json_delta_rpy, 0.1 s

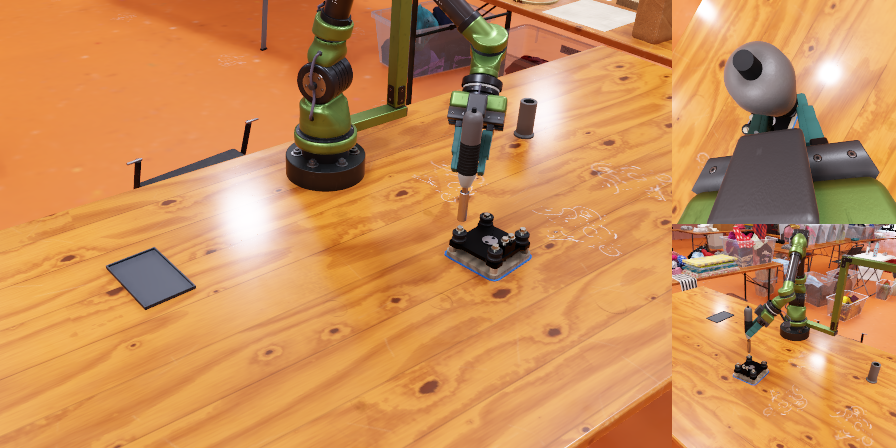R 386 25 180, 40 -50 -77, -79 -62 0, 33. Camera 1199 -852 815, -68 50 -54, 59 81 1

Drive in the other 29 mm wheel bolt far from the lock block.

{"arm": {"position": {"x": -0.4, "y": -0.3, "z": -3.7}, "grip": 0.00}}
